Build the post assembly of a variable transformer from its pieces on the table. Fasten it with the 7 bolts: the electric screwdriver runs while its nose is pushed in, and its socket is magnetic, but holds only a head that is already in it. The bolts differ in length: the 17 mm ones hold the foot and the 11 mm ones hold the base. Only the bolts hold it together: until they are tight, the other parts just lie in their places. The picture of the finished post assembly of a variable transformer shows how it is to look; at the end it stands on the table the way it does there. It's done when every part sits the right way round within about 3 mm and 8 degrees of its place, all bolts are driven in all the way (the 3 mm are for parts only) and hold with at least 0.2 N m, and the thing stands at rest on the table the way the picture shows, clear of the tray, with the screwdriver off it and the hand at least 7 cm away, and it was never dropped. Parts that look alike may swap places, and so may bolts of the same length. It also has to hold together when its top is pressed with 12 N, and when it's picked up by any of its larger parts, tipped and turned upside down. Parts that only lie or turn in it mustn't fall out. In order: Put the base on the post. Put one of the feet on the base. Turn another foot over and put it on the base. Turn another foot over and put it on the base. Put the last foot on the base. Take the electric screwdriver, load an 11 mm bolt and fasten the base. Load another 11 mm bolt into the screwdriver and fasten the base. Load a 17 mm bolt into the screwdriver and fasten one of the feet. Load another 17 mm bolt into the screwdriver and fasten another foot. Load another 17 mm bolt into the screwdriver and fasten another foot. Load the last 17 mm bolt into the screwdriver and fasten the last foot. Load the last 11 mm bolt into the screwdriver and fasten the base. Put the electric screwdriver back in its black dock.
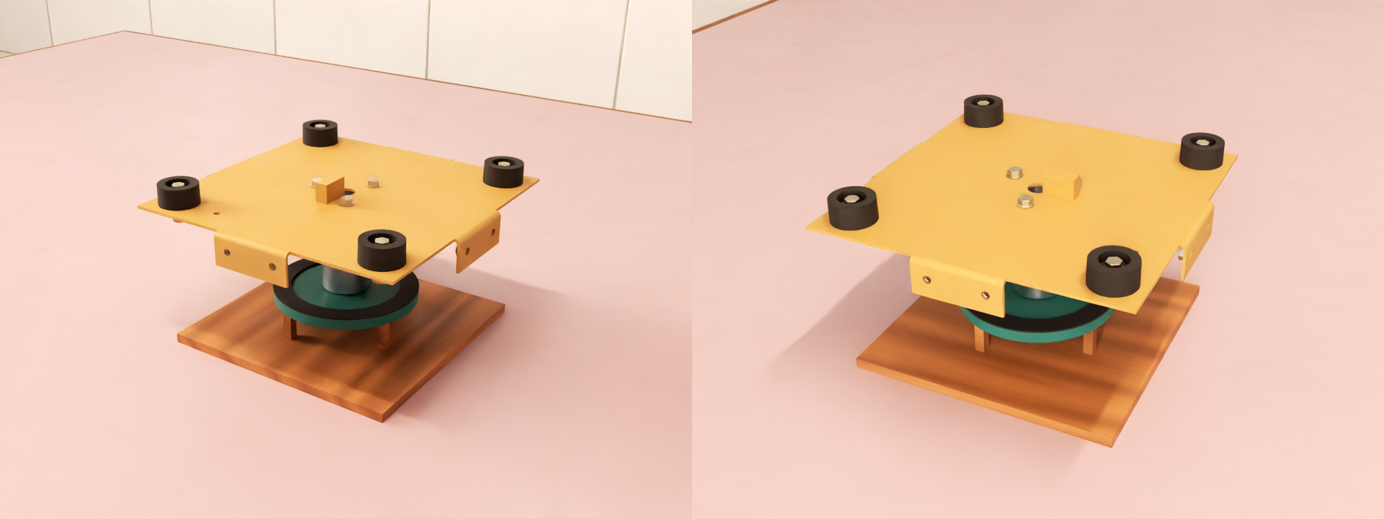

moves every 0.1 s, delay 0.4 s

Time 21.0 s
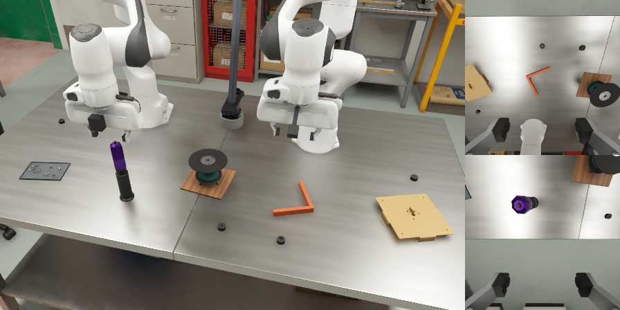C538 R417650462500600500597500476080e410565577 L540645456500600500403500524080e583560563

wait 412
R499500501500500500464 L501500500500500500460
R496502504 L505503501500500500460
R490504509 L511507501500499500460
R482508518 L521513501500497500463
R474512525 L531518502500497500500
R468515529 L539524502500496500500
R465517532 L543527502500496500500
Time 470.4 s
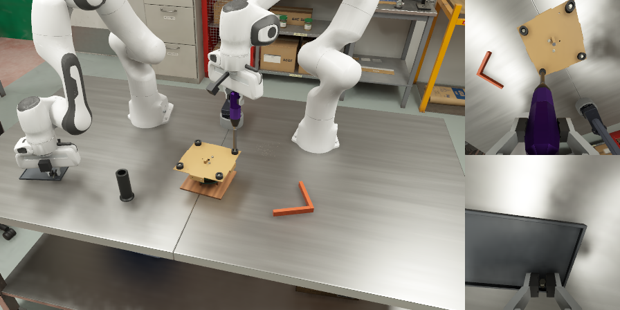C538 R342724511500600500600500508008e377580562 L502651514500600500429500570035e600562573

R500494510500514500500 L500501500
R500501508500512500500 L500501500
R500507506501507500500 L500501500
R500511504 L500501499
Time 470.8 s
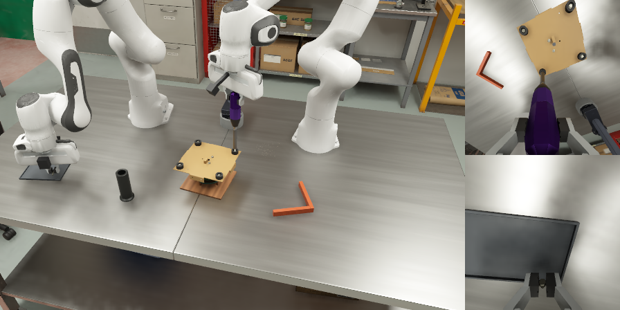C538 R342720511500600500600500504008e379578564 L502651514500600500429500570035e599562573

R500509501 L500501499
R500505500 L501500500
R500502500
R500502500
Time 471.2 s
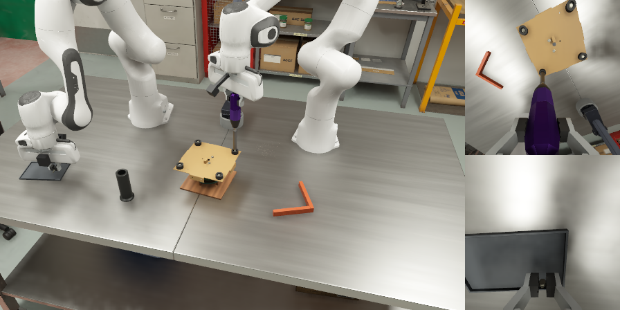C538 R342721515500600500599500489008e380577564 L502652514500600500429500570035e599562573

L500500501
hold
R500500501500500500514 L499501501
R500500501500500500505
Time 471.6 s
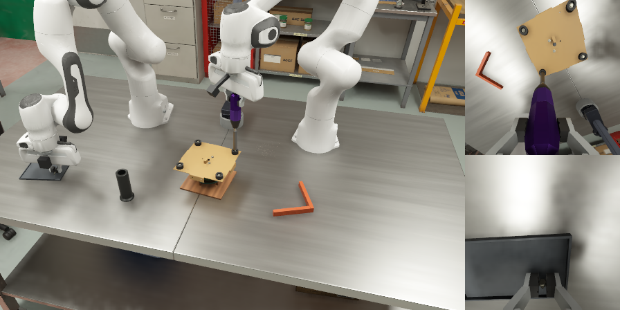C538 R342724515500600500599500489008e378579563 L502652514500600500429500570035e599562573

R500500500
hold
hold
L499501500
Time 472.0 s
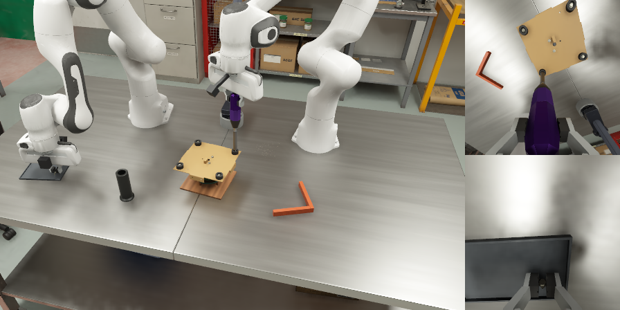C538 R342724515500600500599500489008e378579563 L502652514501600499429501570035e599562573

hold
L500501500
hold
hold
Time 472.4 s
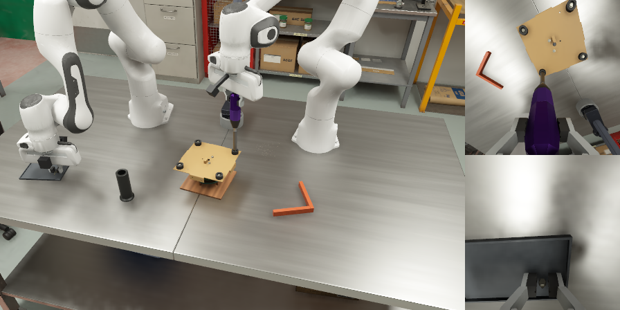C538 R342724515500600500599500489013e378579563 L502652514501600499429501570035e599562573

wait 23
R500498500 L500501500
R500494500 L500502500
R500486498 L500503500
R500478496 L500503500
